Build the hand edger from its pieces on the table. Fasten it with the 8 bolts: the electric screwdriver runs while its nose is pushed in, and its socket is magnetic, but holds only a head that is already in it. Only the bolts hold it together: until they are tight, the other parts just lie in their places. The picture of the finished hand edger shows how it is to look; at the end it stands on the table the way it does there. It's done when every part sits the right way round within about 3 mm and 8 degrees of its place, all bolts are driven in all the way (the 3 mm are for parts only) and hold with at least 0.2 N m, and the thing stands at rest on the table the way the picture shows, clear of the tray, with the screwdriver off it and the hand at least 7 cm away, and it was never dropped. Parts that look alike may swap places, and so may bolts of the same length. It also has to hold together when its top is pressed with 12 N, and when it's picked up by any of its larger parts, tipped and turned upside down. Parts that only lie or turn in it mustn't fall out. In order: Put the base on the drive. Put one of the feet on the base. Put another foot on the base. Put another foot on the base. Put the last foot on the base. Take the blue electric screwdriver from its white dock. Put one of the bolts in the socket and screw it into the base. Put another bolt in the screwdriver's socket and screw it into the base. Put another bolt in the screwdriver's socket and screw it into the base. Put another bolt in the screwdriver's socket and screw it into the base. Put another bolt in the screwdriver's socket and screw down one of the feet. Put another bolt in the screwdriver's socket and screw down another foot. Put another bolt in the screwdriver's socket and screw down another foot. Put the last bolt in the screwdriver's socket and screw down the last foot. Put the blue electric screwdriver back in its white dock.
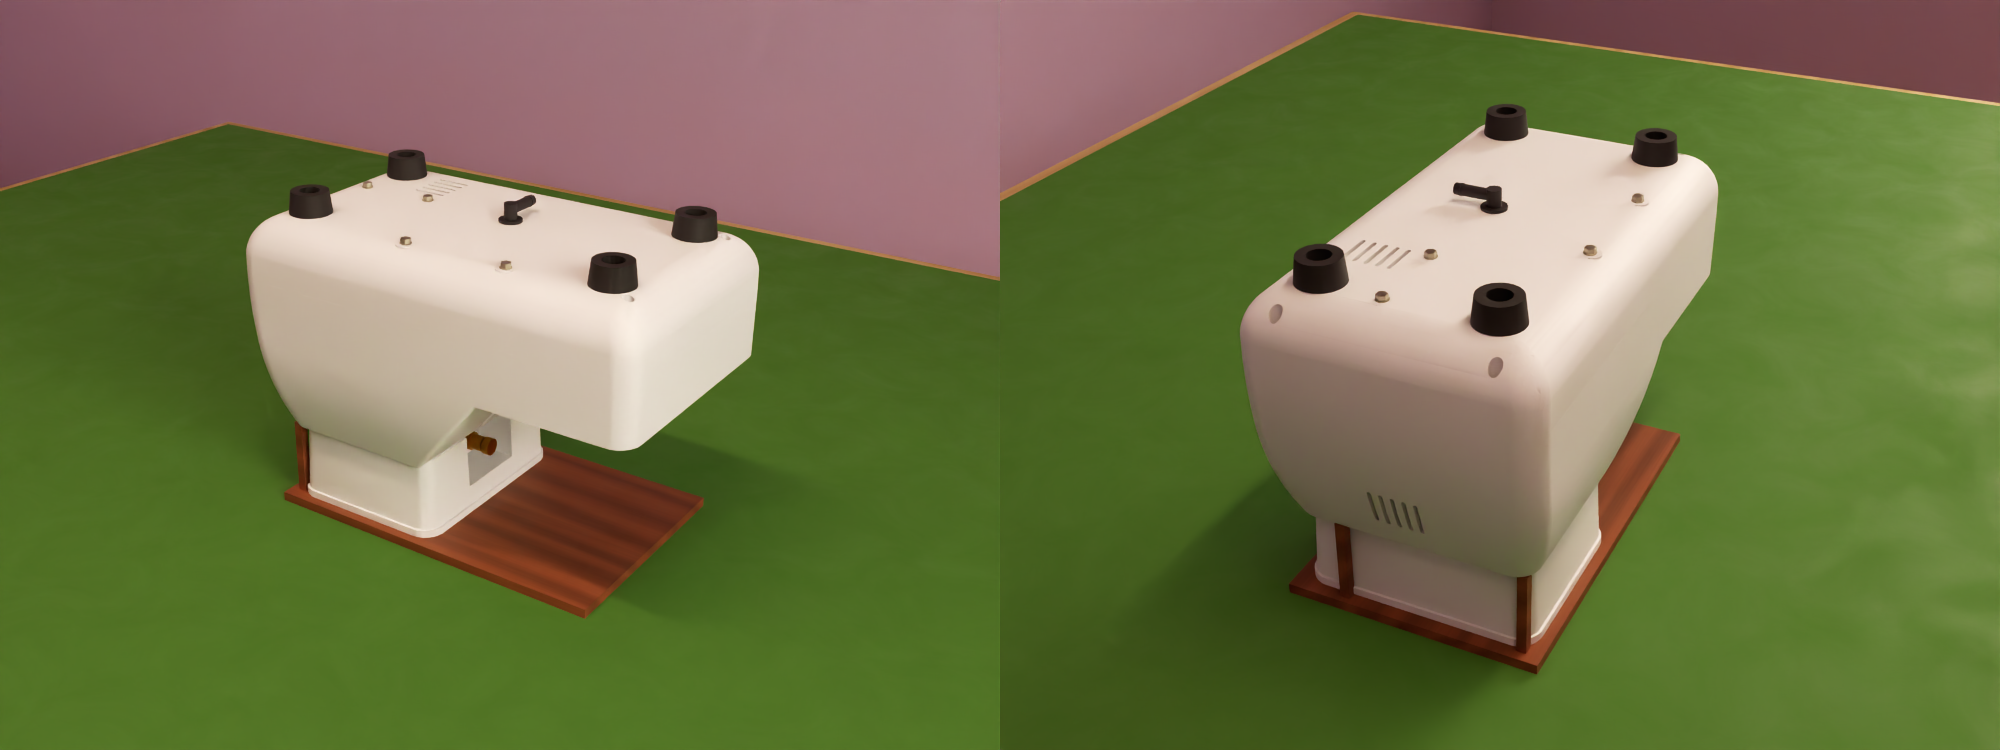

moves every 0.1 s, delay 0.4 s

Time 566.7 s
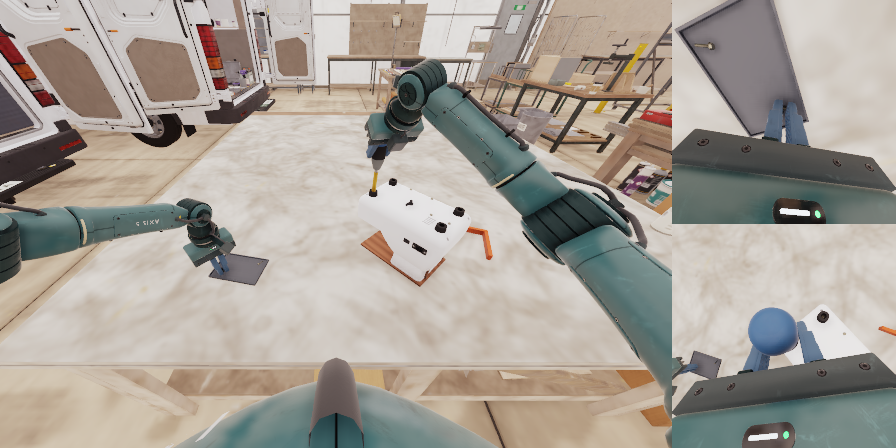C540 R528559392484578560597501524036e582550309 L418635356500600500431500428007e395546293 E500540

L499501501
hold
L500498501
L500494501
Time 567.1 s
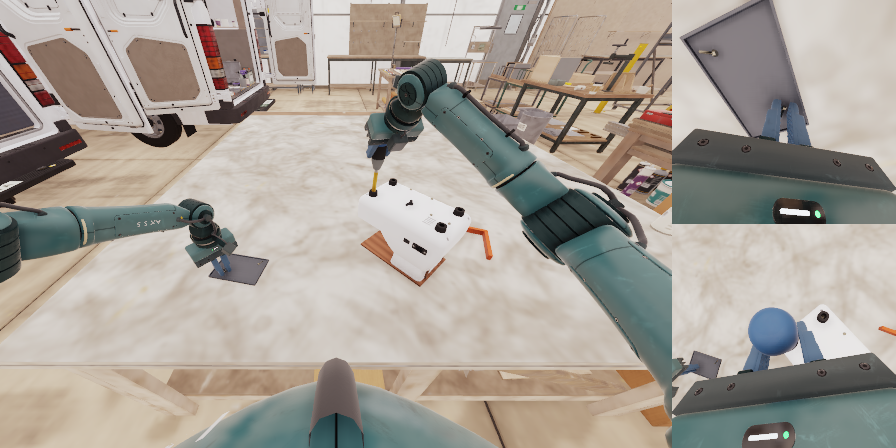C540 R528559392484578560597501524036e582550309 L419635355500600500431500428011e395546293 E500540

L498491502
L496491504
L494492506
L494494506
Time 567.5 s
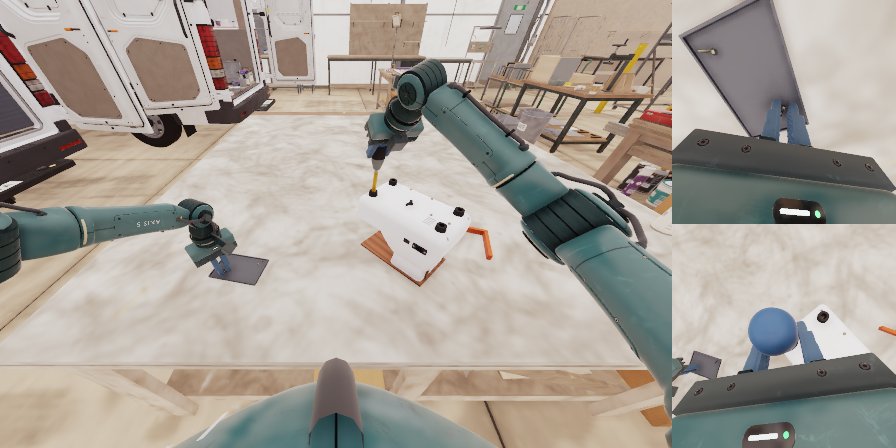C540 R528559392484578560597501524036e582550309 L419635356500600500431500428011e395546293 E500540

L497497504
L499500502
hold
hold
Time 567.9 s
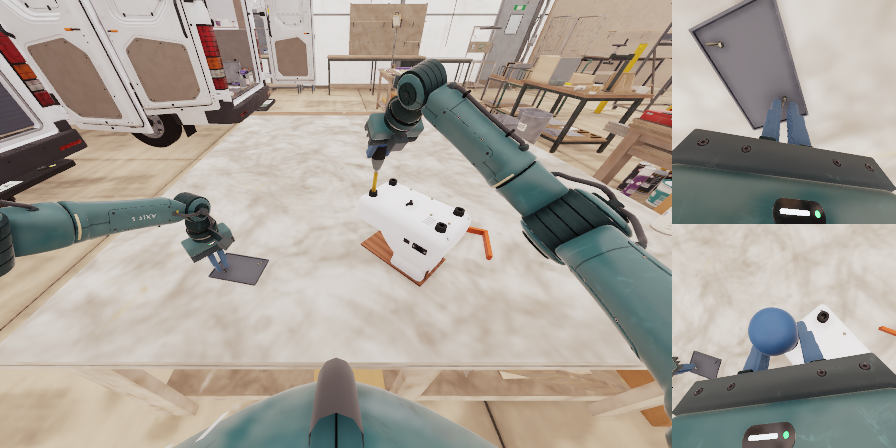C540 R528559392484578560597501524036e582550309 L417631357500600500431500428011e395544293 E500540

hold
hold
hold
hold
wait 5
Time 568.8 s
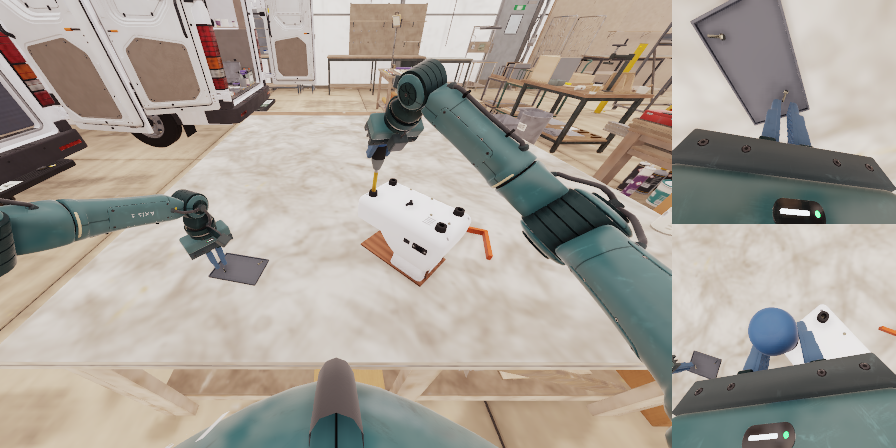C540 R528559392484578560597501524036e582550309 L416630358500600500431500428011e395544293 E500540

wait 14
L500503501500501500500
L500507501500503500500
L501509500500504500500
L501509500500504500500
L500508501
L500507501
L500505500
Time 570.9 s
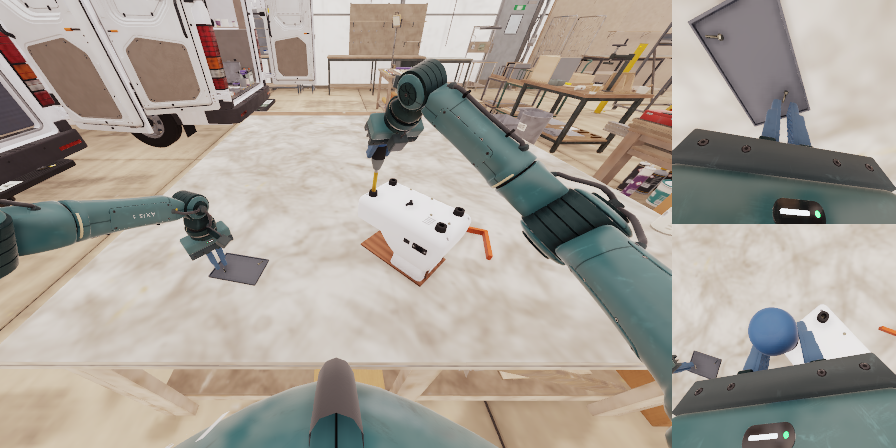C540 R528559392484578560597501524036e582550309 L416632358500600500429500430011e396546294 E500540

L500503500
L499502500
L500502500500501500489
hold
